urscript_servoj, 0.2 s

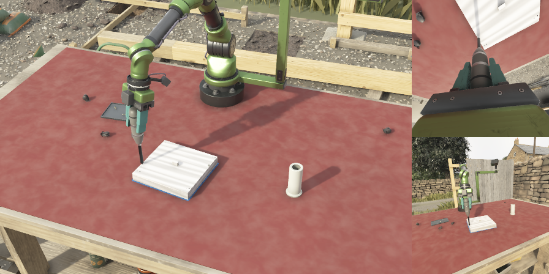R joints -1 28 -14 84 -13 67 -5, 503 -87 178, 20 -7 -98, 44 90 2, 40. Camera 1655 613 1116, -74 -31 -60, -37 93 -2
servoj([-0.0230, 0.4897, -0.2453, 1.4643, -0.2306, 1.1684, -0.0882])
rq_move(147)

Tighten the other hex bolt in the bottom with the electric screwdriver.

servoj([-0.0222, 0.4944, -0.2432, 1.4827, -0.2181, 1.1365, -0.0785])
rq_move(174)
